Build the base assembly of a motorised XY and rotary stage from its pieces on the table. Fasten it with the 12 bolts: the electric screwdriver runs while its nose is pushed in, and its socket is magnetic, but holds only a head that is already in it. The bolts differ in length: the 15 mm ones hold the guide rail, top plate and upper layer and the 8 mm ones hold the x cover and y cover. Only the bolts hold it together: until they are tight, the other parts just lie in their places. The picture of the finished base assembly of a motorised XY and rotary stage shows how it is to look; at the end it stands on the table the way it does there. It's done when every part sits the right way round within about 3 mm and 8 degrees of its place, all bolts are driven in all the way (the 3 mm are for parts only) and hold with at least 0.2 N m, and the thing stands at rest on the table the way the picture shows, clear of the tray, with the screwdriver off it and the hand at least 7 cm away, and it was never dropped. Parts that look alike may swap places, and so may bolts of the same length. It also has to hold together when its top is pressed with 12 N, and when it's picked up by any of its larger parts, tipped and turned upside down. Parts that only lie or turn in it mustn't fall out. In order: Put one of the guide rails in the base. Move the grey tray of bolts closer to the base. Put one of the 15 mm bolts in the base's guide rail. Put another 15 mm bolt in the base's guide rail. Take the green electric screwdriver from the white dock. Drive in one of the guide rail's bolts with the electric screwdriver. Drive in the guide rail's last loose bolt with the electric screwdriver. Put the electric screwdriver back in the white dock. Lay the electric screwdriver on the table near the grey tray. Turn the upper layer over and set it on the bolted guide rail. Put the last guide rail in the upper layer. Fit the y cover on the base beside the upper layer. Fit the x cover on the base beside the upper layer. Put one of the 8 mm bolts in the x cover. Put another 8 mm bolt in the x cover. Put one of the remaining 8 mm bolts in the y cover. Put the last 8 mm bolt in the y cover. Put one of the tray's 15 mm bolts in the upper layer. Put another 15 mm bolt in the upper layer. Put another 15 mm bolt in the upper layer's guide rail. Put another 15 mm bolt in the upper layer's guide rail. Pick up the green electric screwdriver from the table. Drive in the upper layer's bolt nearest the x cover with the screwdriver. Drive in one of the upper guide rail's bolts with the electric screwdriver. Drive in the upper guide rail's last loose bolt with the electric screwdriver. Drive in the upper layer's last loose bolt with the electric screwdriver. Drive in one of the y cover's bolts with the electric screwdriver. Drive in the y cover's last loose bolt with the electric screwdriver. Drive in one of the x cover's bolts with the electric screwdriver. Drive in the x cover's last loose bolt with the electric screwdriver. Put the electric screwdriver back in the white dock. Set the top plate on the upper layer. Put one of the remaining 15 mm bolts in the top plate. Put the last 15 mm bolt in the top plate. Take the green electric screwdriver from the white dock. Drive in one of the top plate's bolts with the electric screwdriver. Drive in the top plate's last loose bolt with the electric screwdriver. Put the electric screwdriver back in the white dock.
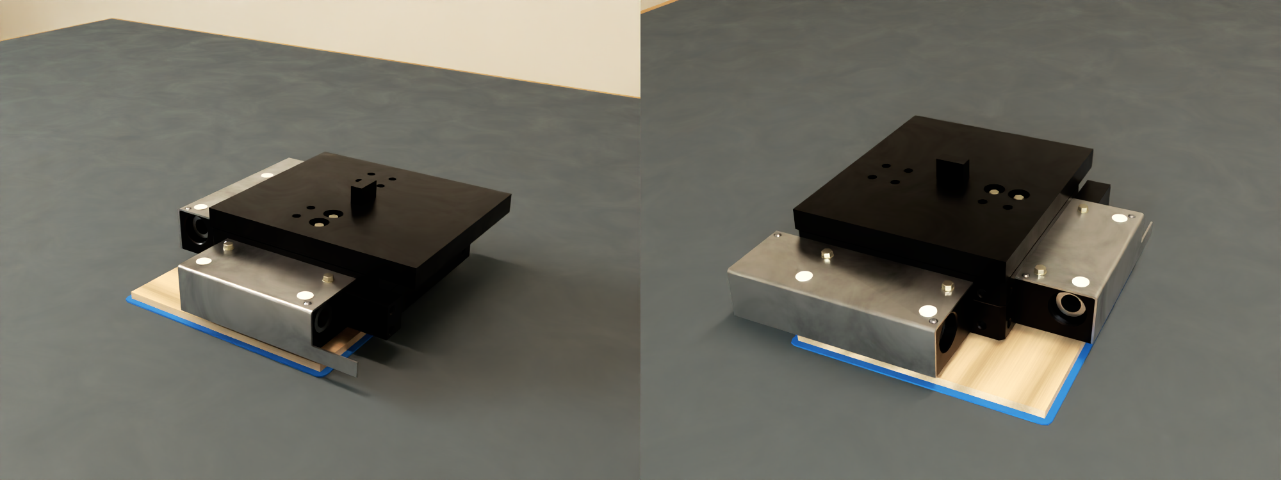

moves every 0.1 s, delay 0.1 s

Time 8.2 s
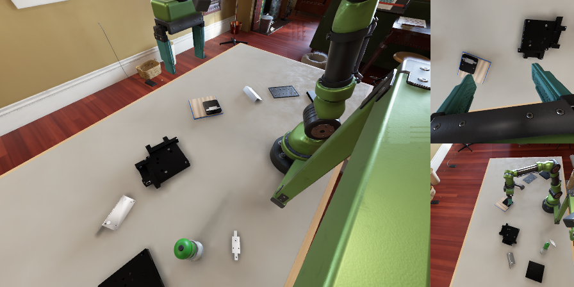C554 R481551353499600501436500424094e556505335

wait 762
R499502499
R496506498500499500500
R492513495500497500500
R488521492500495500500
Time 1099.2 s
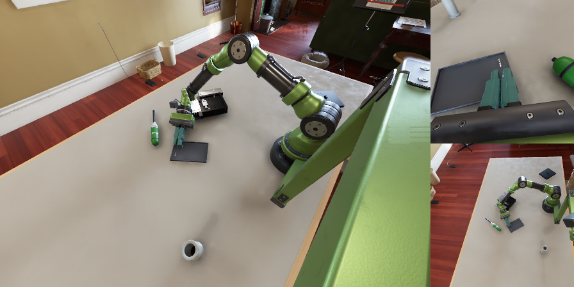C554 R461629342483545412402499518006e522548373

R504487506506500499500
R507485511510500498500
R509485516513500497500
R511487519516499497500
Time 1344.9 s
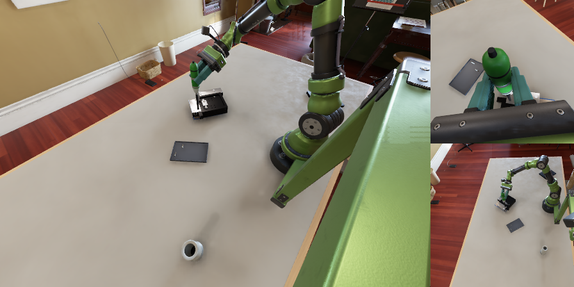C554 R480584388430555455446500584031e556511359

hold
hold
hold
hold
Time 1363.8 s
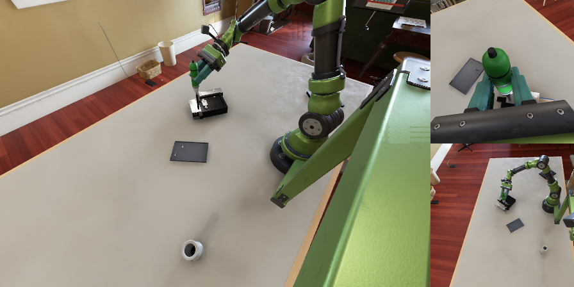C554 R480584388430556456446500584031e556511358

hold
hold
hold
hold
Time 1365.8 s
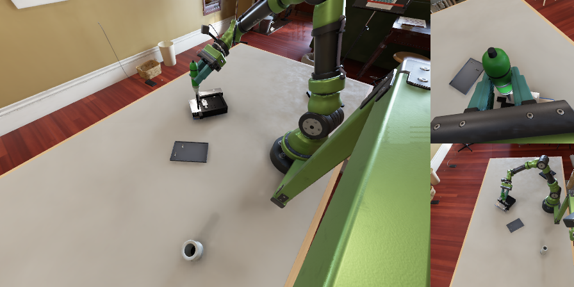C554 R480584388430556456446500584031e556511358

hold
hold
hold
hold
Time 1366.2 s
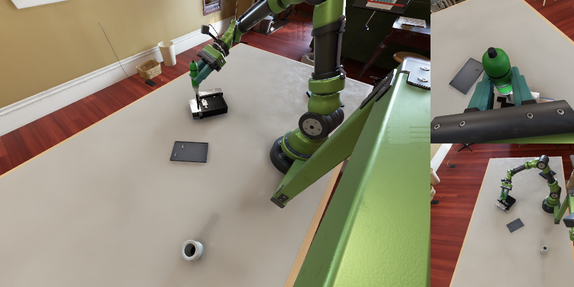C554 R480584388430556456446500584031e556511358

hold
hold
hold
hold
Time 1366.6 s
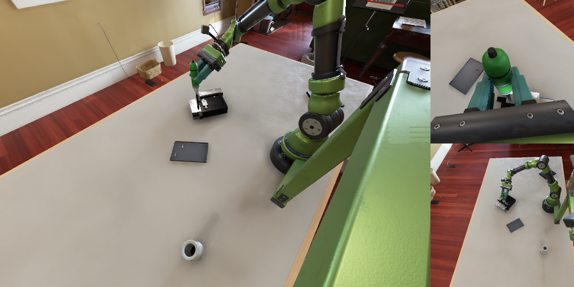C554 R480584388430556456446500584031e556511358

hold
hold
hold
hold
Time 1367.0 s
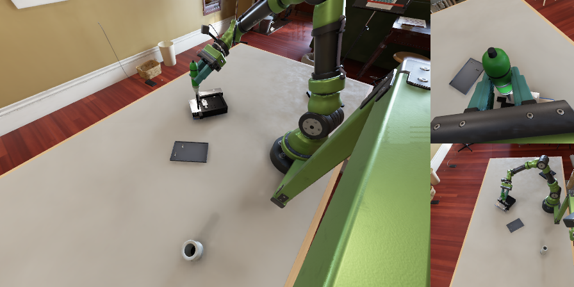C554 R480584388430556456446500584031e556511358

hold
hold
hold
hold
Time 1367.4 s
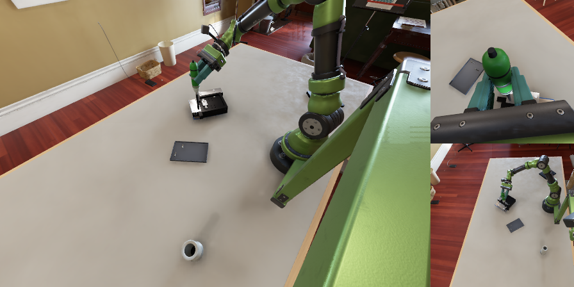C554 R480584388430556456446500584031e556511358

hold
hold
hold
hold
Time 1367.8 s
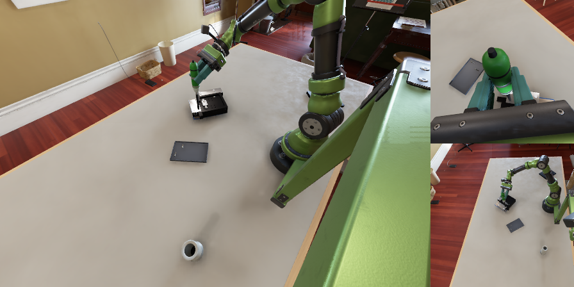C554 R480584388430556456446500584031e556511358

hold
hold
hold
hold
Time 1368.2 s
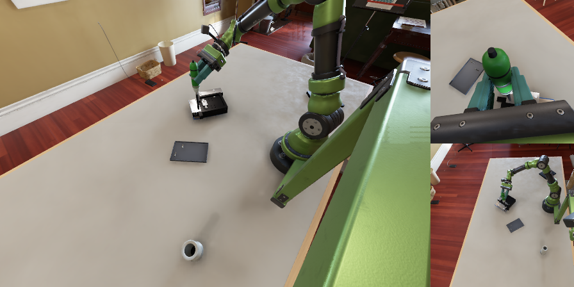C554 R480584388430556456446500584031e556511358

hold
hold
hold
hold
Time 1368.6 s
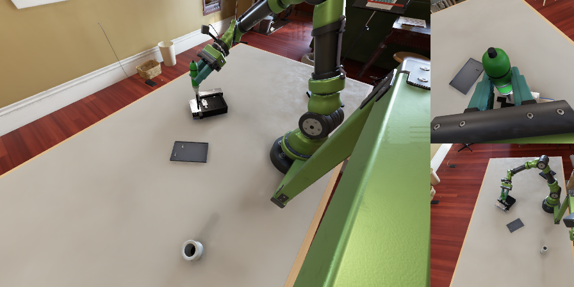C554 R480584388430556456446500584031e556511358

hold
hold
hold
hold
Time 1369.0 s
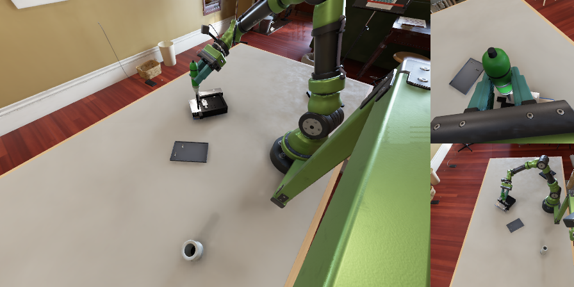C554 R480584388430556456446500584031e556511358

hold
hold
hold
hold
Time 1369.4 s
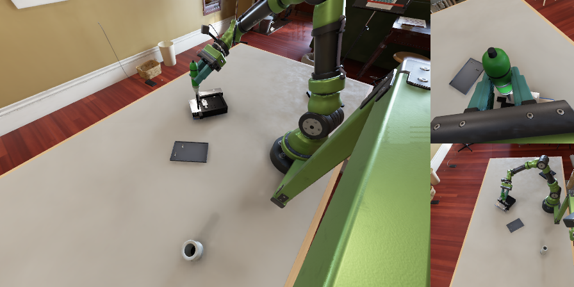C554 R480584388430556456446500584031e556511358

hold
hold
hold
hold
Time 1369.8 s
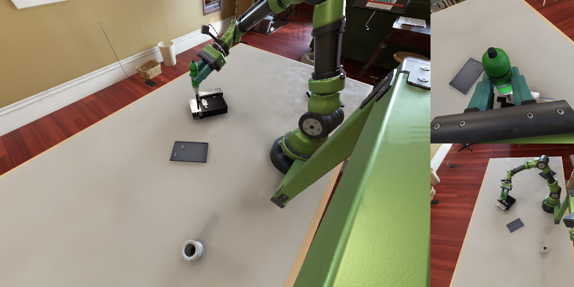C554 R480584388430556456446500584031e556511358

hold
hold
hold
hold
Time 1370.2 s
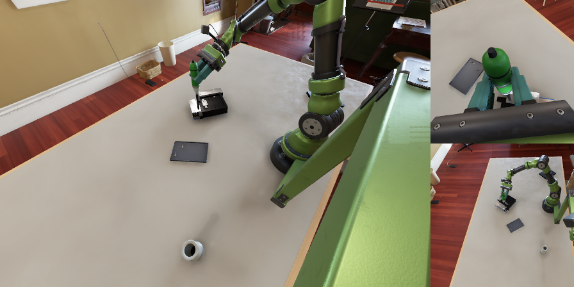C554 R480584388430556456446500584031e556511358

hold
hold
hold
hold
